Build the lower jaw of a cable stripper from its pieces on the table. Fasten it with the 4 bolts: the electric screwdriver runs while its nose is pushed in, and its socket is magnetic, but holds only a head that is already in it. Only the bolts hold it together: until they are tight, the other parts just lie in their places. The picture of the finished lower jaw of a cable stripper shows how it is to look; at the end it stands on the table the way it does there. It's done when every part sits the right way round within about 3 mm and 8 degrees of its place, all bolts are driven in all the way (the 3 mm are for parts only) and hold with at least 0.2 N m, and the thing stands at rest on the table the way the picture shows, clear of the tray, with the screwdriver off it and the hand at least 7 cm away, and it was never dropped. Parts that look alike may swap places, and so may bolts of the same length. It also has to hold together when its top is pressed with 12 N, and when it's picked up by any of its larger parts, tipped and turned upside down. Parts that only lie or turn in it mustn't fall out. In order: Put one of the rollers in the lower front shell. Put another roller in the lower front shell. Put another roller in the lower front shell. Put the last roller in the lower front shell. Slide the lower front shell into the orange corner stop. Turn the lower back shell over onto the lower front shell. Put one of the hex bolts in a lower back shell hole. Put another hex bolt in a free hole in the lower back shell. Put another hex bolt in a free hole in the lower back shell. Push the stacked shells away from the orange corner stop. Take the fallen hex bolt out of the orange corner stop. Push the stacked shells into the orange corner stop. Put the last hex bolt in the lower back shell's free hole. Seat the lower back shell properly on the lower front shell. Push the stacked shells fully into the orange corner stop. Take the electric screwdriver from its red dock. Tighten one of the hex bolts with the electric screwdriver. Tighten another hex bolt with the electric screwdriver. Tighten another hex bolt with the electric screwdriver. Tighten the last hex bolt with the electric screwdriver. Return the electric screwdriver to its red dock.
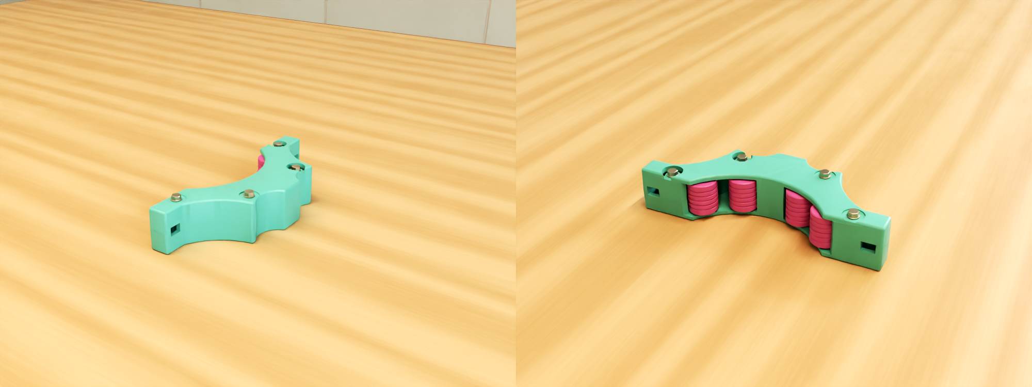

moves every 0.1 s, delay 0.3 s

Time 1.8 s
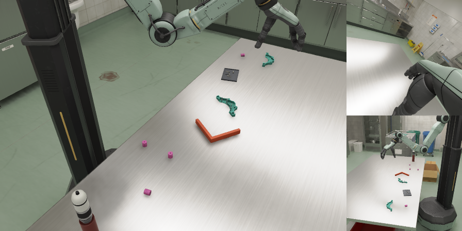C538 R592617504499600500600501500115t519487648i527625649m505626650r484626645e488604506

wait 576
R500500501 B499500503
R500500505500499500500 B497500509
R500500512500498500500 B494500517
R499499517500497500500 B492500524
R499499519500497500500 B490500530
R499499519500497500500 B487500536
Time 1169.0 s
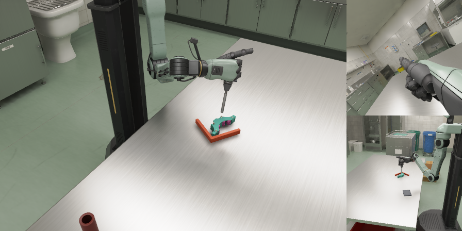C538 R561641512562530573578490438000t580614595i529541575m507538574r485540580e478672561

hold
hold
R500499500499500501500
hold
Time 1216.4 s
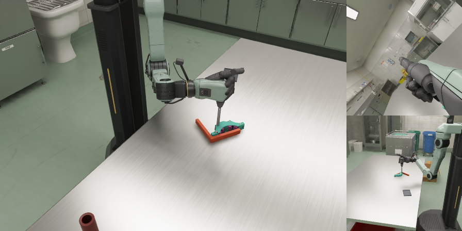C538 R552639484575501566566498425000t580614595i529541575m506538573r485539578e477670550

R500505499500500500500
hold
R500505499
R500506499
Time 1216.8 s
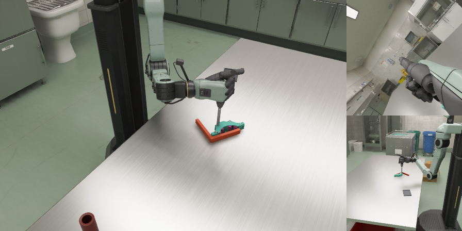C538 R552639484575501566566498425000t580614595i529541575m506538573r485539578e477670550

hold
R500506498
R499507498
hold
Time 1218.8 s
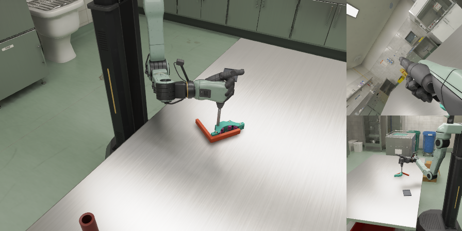C538 R552641484575504566566497425000t580614595i530541574m507538573r485538579e477670550

R500509498
hold
hold
hold
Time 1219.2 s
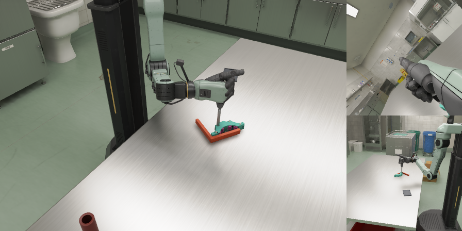C538 R552641484575504566566497425000t580614595i530541575m507538573r485538579e477671550

hold
hold
hold
hold
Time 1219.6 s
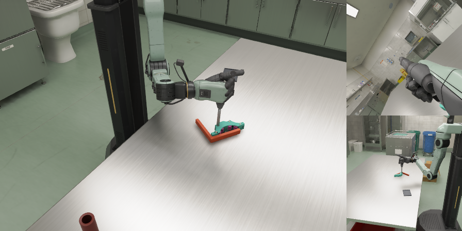C538 R552641484575503566566497425000t580614595i530541575m507538573r485538579e477671550

hold
hold
hold
hold
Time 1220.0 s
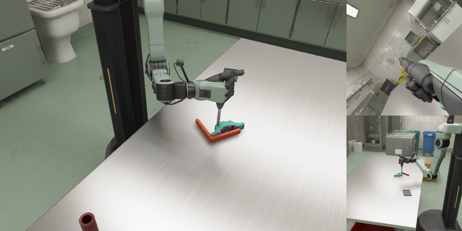C538 R552641484575503566566497425000t580614595i530541574m507538573r485538579e477670550

hold
hold
hold
hold
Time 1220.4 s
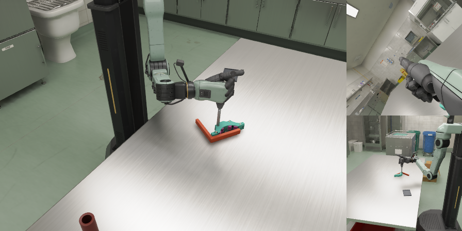C538 R552641484575503566566497425000t580614595i530541574m507538573r485538579e477671550

R500507498
R500504498
R502502498502500500500
R506500498501500502500
R511501500500500506500
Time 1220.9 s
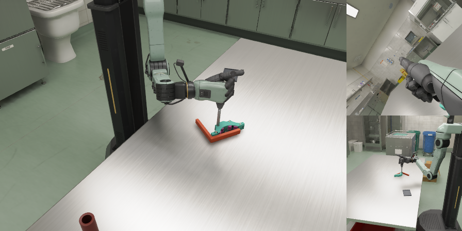C538 R552641484575503566566497425000t580614595i530541574m507538573r485538579e477671550

R517505501499500510500
R521508502499500512500
R522509502499500513500
R522510501498500513500
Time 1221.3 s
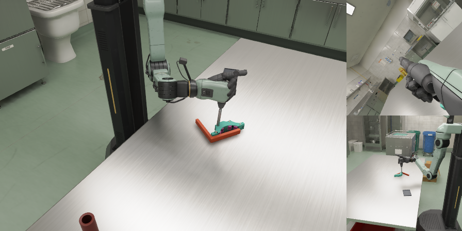C538 R556641484575508566566502425000t580614595i529541574m506538573r485538578e478670548

R521511501498500513500
R519511501499500513500
R518511500499500512500
R515508499499500509500
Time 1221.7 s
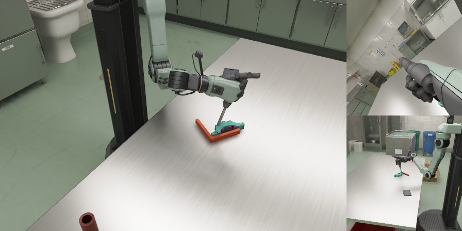C538 R565645485572523566565514425000t580614595i529541575m506538573r485538578e482669545

R509501499499500505500
R504496500
R502494500
hold
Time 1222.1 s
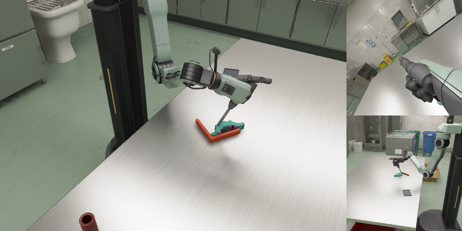C538 R573650485567534566561524425000t580614595i529541575m506538573r485538578e486667541

R500498500
hold
hold
hold
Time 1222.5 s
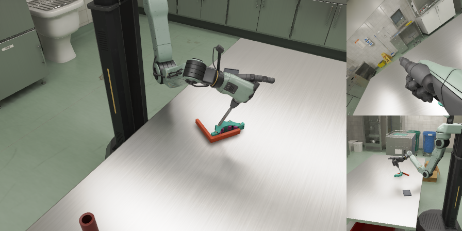C538 R573648485567535566562524425000t580614595i529541575m506538573r485538578e486667541

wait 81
R499498500498501500500
R497498499497502499500
R494496498495505497500
R492494497493507495500
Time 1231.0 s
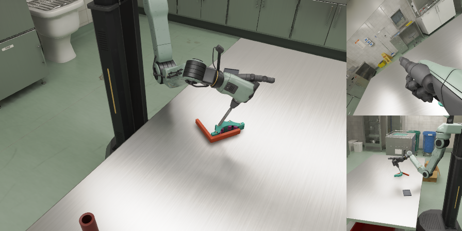C538 R573648485567535565561523424000t580614595i529541575m506538572r485538578e486667541

R490492496491509493500
R489492495489510492500
R488492494488510492500
R489493494488510493500
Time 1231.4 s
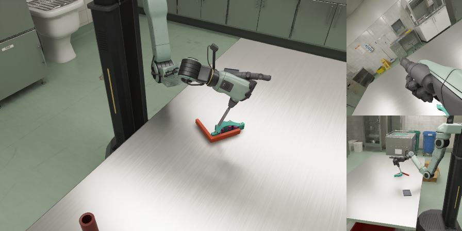C538 R570646483576535555555511417000t580614595i529541575m506538572r485538578e483670547

R491495496490509494500
R493498497493507495500
R495500498496504497500
R498502499498502499500
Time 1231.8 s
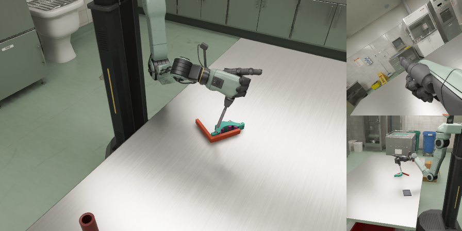C538 R566643480587533537542490410000t580614595i529541575m506538572r485538578e479672558

hold
hold
hold
hold
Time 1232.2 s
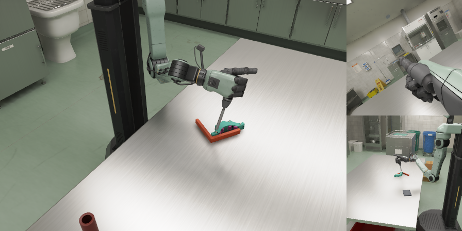C538 R565644479590531532538485409000t580614595i529541575m506538572r485538578e477672561

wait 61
R500500500
R500502501
R500504501
R500505500
R500504500
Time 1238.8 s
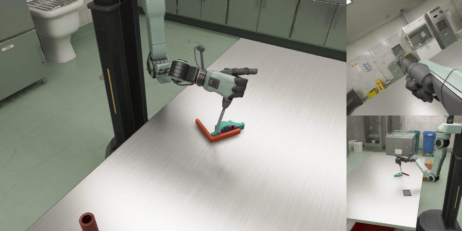C538 R565644479589531532538486409000t580614595i529541575m506538572r485538578e477673561

R500503500
R499501499
R498500498t496502500
R497500497t495502499
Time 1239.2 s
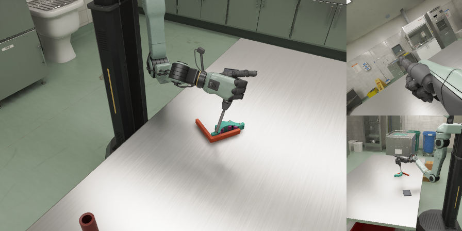C538 R565646479589531532538485409000t580614595i529541575m506538572r485538577e477673562

R497500497
R496500498t495502499
R497500498t496502499
R497500498t495502499
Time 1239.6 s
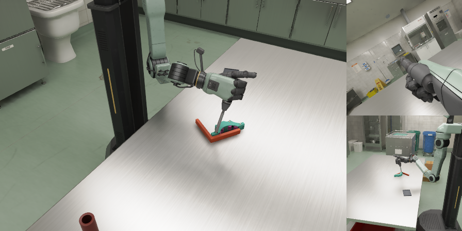C538 R564646478589531532538486409000t575616595i529541575m506538572r485538578e477673562

R498501498
hold
hold
hold
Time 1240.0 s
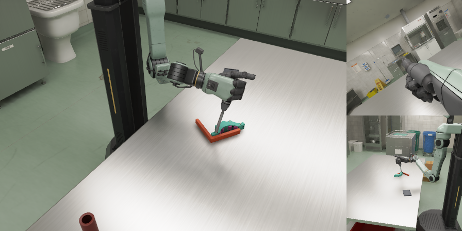C538 R564646478590531532538486408000t570618593i529541575m506538572r485538578e477673561

hold
hold
hold
hold
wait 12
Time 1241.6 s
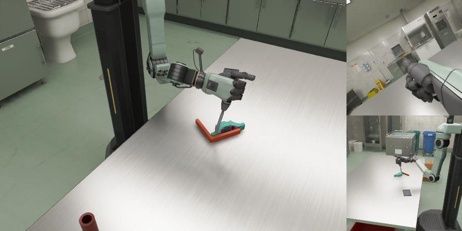C538 R564646478590531532538486408000t569619593i529541575m506538572r485538578e477673561

hold
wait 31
R497500498500500500500
R494498495501500499500
R491496492503499497500
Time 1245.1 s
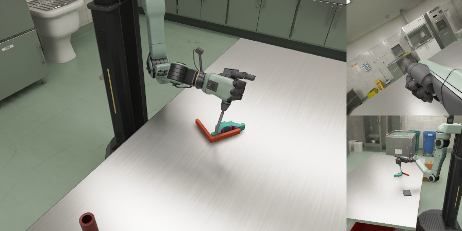C538 R564646478590531532538486408000t569619593i529541574m506538572r485538578e477673561

R488494489505499495500
R487493488506500494500
R487493488506500494500
R488494488506500494500
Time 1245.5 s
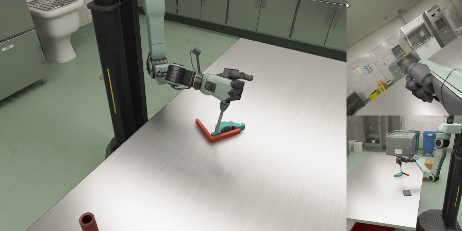C538 R561643475591524534537489408000t569619593i529541574m506538573r485538578e477672560

R488495488506500493500
R488495489505500494500
R489497490505500495500
R492499493504500496500
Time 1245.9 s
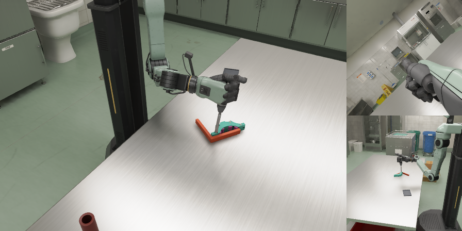C538 R556640470593509535536495407000t569619593i529541575m506538573r485538578e477672557

R496502496
R498505498500500500500
R499506499
R499506500
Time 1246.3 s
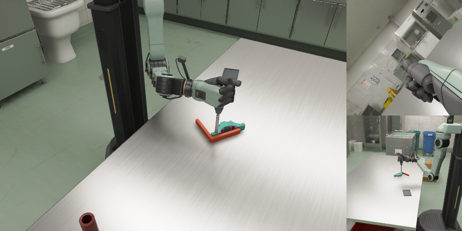C538 R553638467593501536536498407000t569619593i529541574m506538573r485538578e476672556

hold
R500505499
R500506499
hold
